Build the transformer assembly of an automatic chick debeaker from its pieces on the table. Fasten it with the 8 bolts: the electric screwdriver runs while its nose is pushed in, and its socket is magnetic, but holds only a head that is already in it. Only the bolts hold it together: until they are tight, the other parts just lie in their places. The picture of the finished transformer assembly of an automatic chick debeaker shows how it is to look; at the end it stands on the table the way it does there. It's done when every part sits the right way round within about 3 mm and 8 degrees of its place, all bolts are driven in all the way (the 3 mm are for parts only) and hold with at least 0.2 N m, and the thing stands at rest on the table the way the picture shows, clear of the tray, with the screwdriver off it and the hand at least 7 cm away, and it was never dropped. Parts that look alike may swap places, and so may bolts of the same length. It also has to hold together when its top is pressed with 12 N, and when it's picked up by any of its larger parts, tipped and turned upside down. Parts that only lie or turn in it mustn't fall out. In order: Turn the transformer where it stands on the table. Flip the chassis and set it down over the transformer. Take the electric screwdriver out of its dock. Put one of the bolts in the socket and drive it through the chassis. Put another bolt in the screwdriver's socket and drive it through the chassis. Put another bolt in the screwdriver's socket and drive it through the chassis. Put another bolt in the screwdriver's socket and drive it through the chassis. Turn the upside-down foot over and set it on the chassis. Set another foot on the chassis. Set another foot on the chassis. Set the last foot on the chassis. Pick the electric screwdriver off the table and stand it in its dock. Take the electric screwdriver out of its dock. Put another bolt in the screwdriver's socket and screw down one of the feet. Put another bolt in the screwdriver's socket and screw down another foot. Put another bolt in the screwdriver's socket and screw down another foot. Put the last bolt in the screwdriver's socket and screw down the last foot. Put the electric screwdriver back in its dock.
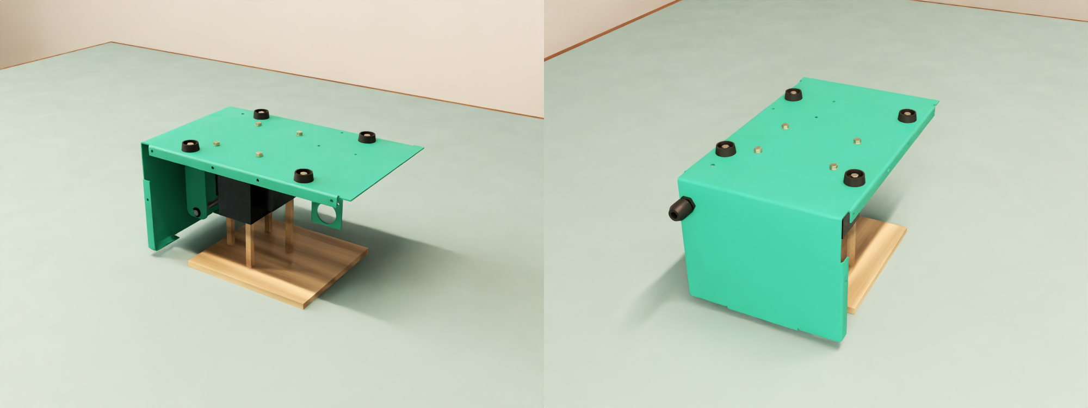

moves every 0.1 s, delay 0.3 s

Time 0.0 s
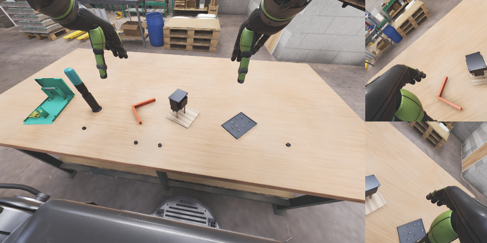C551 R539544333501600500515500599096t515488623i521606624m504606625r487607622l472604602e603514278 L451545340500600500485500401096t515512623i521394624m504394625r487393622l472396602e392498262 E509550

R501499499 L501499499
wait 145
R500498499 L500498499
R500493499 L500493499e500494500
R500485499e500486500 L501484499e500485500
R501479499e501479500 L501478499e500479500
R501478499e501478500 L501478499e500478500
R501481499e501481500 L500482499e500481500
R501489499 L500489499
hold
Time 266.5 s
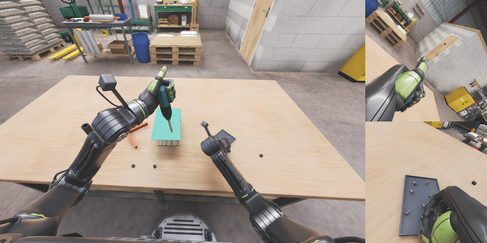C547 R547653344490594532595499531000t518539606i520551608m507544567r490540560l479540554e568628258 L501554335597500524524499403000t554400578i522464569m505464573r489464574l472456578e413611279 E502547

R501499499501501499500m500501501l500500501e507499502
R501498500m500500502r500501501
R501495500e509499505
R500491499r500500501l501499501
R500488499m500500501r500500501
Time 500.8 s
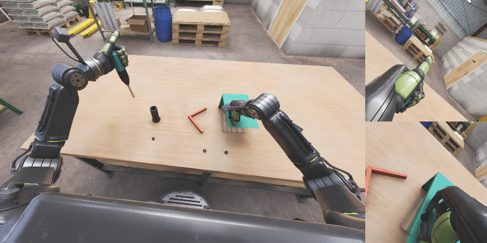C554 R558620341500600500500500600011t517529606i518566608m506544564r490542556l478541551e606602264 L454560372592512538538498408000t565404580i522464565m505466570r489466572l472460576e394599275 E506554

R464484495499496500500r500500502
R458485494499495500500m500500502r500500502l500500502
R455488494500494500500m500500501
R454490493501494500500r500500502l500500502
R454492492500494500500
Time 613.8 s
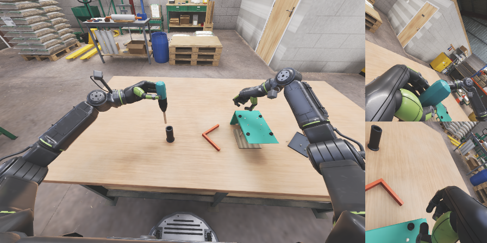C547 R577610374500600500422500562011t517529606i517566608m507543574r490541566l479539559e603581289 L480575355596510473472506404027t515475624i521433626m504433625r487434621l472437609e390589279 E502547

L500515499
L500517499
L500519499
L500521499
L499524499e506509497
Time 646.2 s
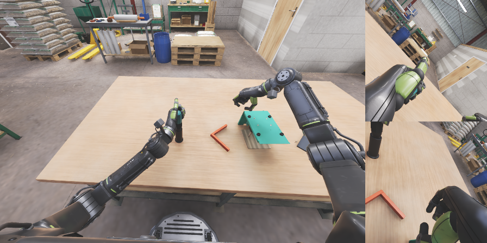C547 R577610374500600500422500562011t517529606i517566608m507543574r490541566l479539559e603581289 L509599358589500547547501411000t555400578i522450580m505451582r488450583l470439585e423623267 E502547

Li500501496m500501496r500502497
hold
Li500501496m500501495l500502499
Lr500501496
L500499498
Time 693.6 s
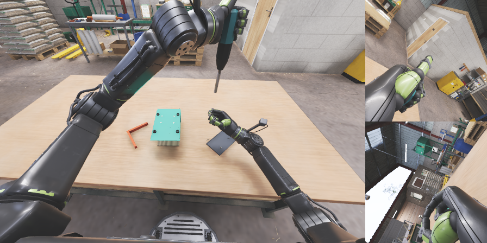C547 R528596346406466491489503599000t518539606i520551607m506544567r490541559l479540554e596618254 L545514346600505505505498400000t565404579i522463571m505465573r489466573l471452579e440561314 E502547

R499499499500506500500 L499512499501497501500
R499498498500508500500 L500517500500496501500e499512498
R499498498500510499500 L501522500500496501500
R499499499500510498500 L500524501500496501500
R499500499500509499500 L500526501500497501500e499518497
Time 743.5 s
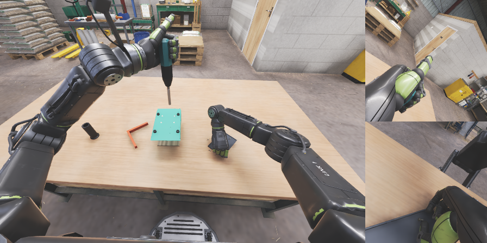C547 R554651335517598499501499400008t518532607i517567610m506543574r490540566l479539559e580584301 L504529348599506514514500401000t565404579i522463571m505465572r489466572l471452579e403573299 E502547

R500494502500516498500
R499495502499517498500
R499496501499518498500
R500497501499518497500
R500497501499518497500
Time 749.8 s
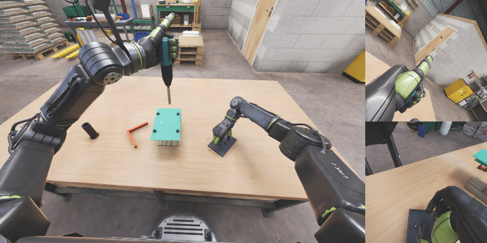C547 R553643339514594469409499458007t518531607i518563608m506543574r490540566l479539559e588580299 L504529348599506514514500401000t565404579i522463571m505465572r489466572l471452579e403573299 E502547

R504497503503516500500
R504497503503518501500
R505497503502519501500
R505496504503519500500
R504496503503518500500
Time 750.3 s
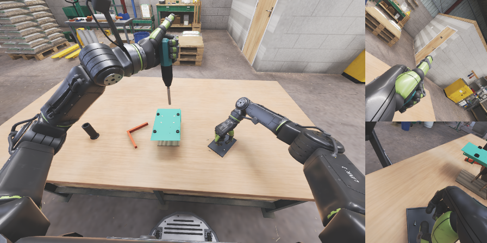C547 R554643340508595470403501477007t518531607i518563608m506543574r490540566l479539559e595580295 L504529349599506514514500401000t565404579i522463571m505465572r489466572l471452579e403573299 E502547

R504497503503518500500
R505497503503519500500
R505497503503519500500e517496485
R505497503503519499500
R504497503503518499500
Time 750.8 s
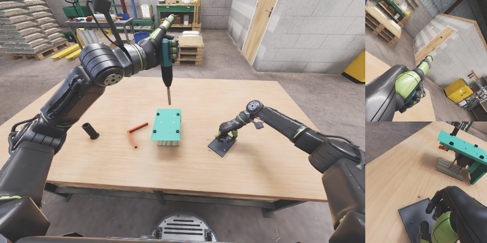C547 R556642343497596473401500512007t518531607i518563608m506543574r490540566l479539559e606581287 L504529349599506514514500401000t565404579i522463571m505465572r489466572l471452579e403574299 E502547

R504498503502518499500
R504498503502519499500
R504498503503519499500
R504498503503518499500
R504498503502518498500
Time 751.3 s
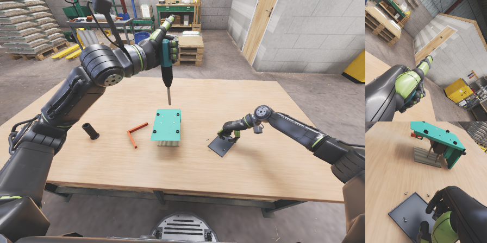C547 R559641346490598480411501546007t518531607i518563608m506543574r490540566l479539559e614579279 L504530349599506514514500401000t565404579i522463571m505465572r489466572l471452579e403574299 E502547

R504499502502519498500
R503498503502519498500
R503498503502519498500e506492496
R503499503502518498500
R504499502501518498500
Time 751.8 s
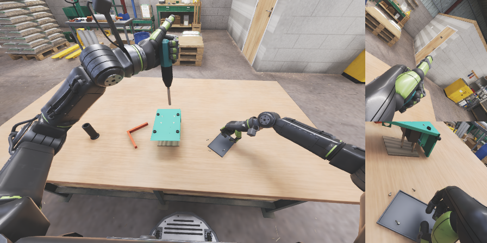C547 R561641348488599488433500574007t518531607i518563608m506543574r490540566l479539559e620577273 L504530349599506514514500401000t565404579i522463571m505465572r489466572l471452579e403574299 E502547

R503499502501519498500
R503500502501519497500
R503500503501519497500
R503499504500519497500
R503500503500519498500
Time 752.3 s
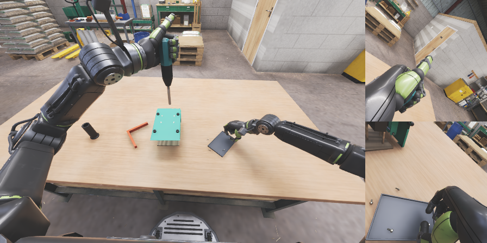C547 R563640350488599495462500593007t518531607i518563608m506543574r490540566l479539559e622574271 L504529349599506514514500401000t565404579i522463571m505465572r489466572l471452579e403573299 E502547

R503500503501519498500
R503500503500518497500
R503500503500518497500
R503500503500519497500
R503501503499519497500
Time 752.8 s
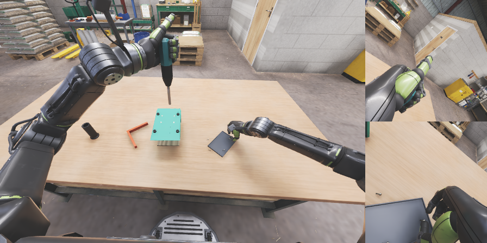C547 R565641352492600499497500600007t518531607i518563608m506543574r490540566l479539559e620577272 L504529349599506514514500401000t565404579i522463571m505465572r489466572l471452579e403573299 E502547

R503501503499518497500e488505513
R502501503499517497500
R502500502500516497500
R502500501500513498500
R501500501500509499500
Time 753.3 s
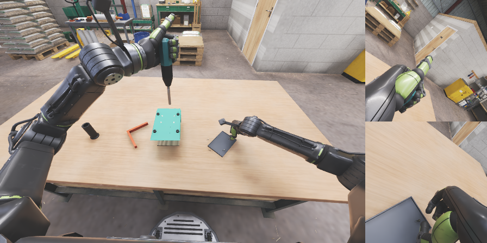C547 R568642355497600500532501595007t518531607i518563608m506543574r490540566l479539559e615581277 L504529349599506514514500401000t565404579i522463571m505465572r489466572l471452579e403573299 E502547

R500499500499505499500
hold
hold
hold
hold
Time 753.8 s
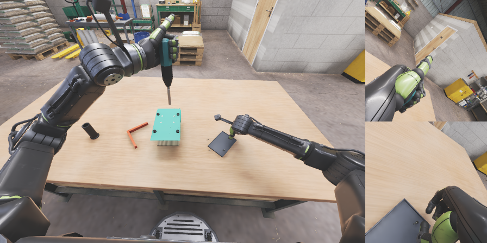C547 R568643356500600499551501586007t518531607i518563608m506543574r490540566l479539559e611583281 L504529349599506514514500401000t565404579i522463571m505465572r489466572l471452579e403573299 E502547

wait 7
R500500499
R500503499
R500506499
R501510499501500500500
R501513498
R501514498
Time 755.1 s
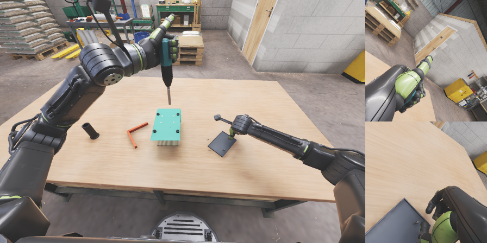C547 R569644356500600499551501586007t518531607i518563608m506543574r490540566l479539559e610584281 L504529349599506514514500401000t565404579i522463571m505465572r489466572l471452579e403573299 E502547

R501512498
R500507498
R499502499
hold
hold
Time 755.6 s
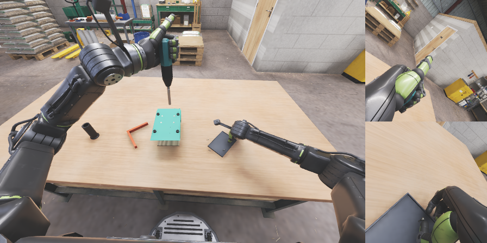C547 R569651355500600500551500586007t518531607i518563608m506543574r490540566l479539559e610587280 L504529349599506514514500401000t565404579i522463571m505465572r489466572l471452579e403573299 E502547

R500499499
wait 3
R500500499
R500501499
R498500497
R497500495
R498500494
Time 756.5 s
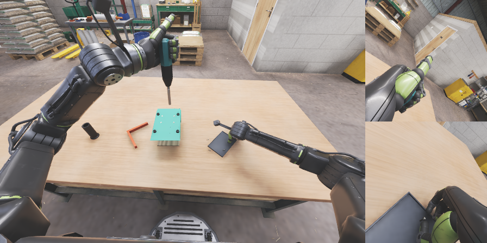C547 R569652355500600500551500586007t518531607i518563608m506543574r490540566l479539559e609587280 L504529349599506514514500401000t565404579i522463571m505465572r489466572l471452579e403573299 E502547

R500500494
R500499494
R500499494
R499499495
R498499495
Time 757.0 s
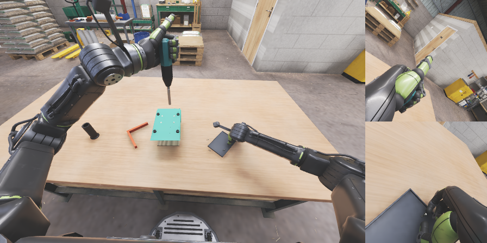C547 R569652353500600500551500586006t518531607i518563608m506543574r490540566l479539559e610588279 L504529349599506514514500401000t565404579i522463571m505465572r489466572l471452579e403573299 E502547

R497499495
R497500495
R497500496
R496500496
R496499497
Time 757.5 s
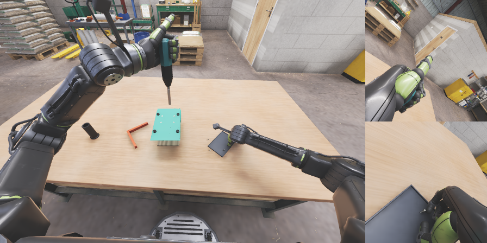C547 R568653351500600500551500586006t518531607i518563608m506543574r490540566l479539559e611588278 L504529349599506514514500401000t565404579i522463571m505465572r489466572l471452579e403573299 E502547

R496499498
R497499498
hold
hold
hold
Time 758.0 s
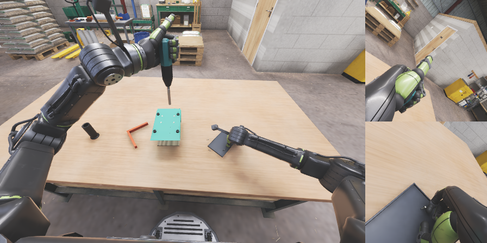C547 R566653350500600500551500586006t518531607i518563608m506543574r490540566l479539559e610589278 L504529349599506514514500401000t565404579i522463571m505465572r489466572l471452579e403573299 E502547

Re487538481
hold
hold
hold
R500498500
R499497500
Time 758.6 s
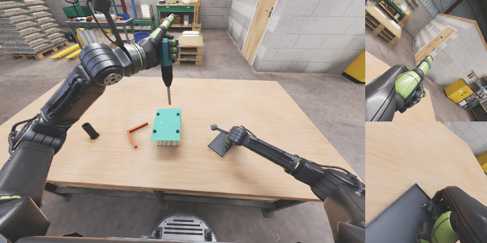C547 R566653350500600500551500586006t518531607i518563608m506543574r490540566l479539559e607598273 L504529349599506514514500401000t565404579i522463571m505465572r489466572l471452579e403573299 E502547

R499493499
R500490499500498500500
R501488499501495501500
R500488500501491502500
R500490501501487502500
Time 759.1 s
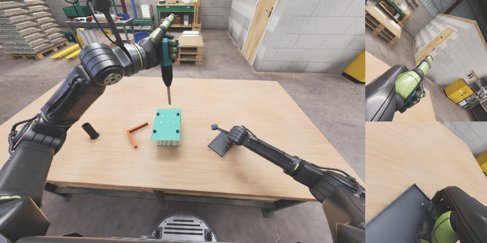C547 R566652350500600500551500586006t518531607i518563608m506543574r490540566l479539559e607598273 L504529349599506514514500401000t565404579i522463571m505465572r489466572l471452579e403573299 E502547

R501493501501485503500
R501495501501483503500
R500496501501482503500
R500497501501482504500
R501497501501482504500
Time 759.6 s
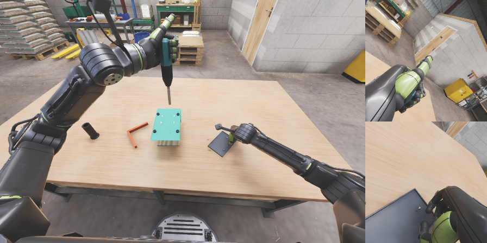C547 R566647350497600501534500594006t518531607i518563608m506543574r490540566l479539559e612594270 L504529349599506514514500401000t565404579i522463571m505465572r489466572l471452579e403573299 E502547

R500497501500482504500
R500497501500482504500
R500497501500482503500
R500497501500482503500
R500497501499482504500
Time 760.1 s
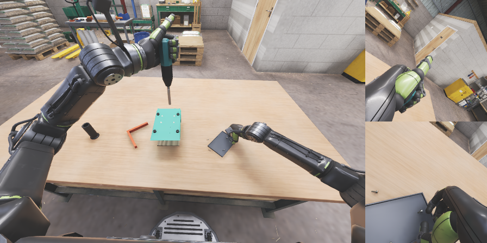C547 R566646352490600500500500600006t518531607i518563608m506543574r490540566l479539559e618589267 L504529349599506514514500401000t565404579i522463571m505465572r489466572l471452579e403573299 E502547

R501497501499482504500e501491506
R500497501499482503500
R500497502499482503500
R499498501499482503500
R499497501499482503500
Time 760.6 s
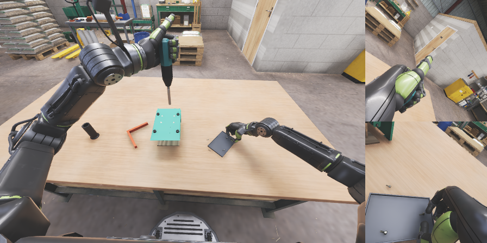C547 R566645352485599494467501594006t518531607i518563608m506543574r490540566l479539559e619584268 L504529349599506514514500401000t565404579i522463571m505465572r489466572l471452579e403573299 E502547

R498497501498482503500
R499497501498482503500
R499498501498482502500
R499498501498482502500
R499498500497482502500
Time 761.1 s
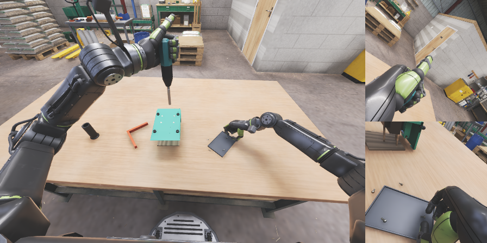C547 R566644353482597486437500578006t518531607i518563608m506543574r490540566l479539559e616585273 L504529349599506514514500401000t565404579i522463571m505465572r489466572l471452579e403573299 E502547

R499497501497481502500
R499497501497482501500
R499498501497482501500
R499498501498484501500
R498498500498487501500
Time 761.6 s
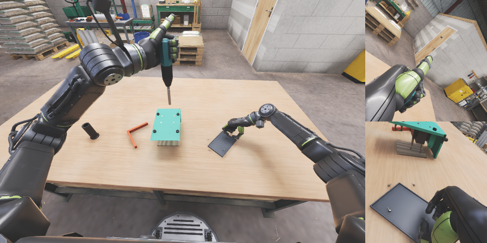C547 R566644354485596475415500552006t518531607i518563608m506543574r490540566l479539559e607586283 L504529349599506514514500401000t565404579i522464571m505465572r489466572l471452579e403573299 E502547

R499498499498490500500
R499498499499493500500
hold
hold
hold
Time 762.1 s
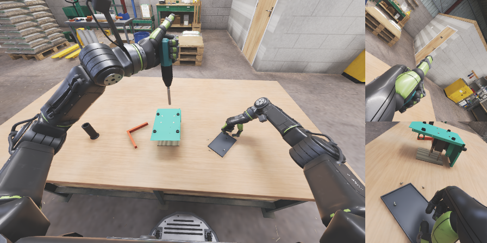C547 R566643355490594468404499527006t518531607i518563608m506543574r490540566l479539559e594584294 L504529348599506514514500401000t565404579i522464571m505465572r489466572l471452579e403573299 E502547

hold
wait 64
R496498499501500499500
R491496498503500499500
R482494498506500498500e513501491
R473493498509501498500
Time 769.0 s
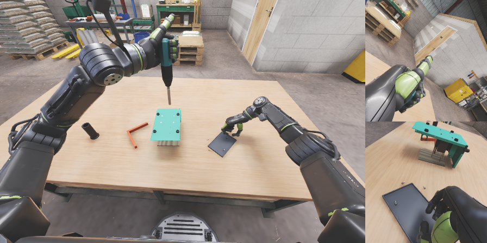C547 R566643355491594467403499525006t518531607i518563608m506543574r490540566l479539559e593583295 L504529348599506514514500401000t565404579i522464571m505465572r489466572l471452579e403573299 E502547

R464494498512501497500
R458497498514501497500
R459501498513501497500
R464503498512501497500
R472504498509501498500
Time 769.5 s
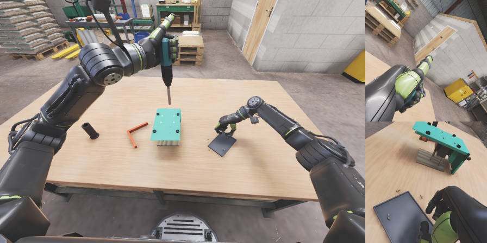C547 R554641355495598480403500525006t518531607i518563608m506543574r490540566l479539559e599584290 L504529348599506514514500401000t565404579i522464571m505465572r489466572l471452579e403573299 E502547

R482504498506500499500e498501500
R491502498504500500500
hold
hold
hold
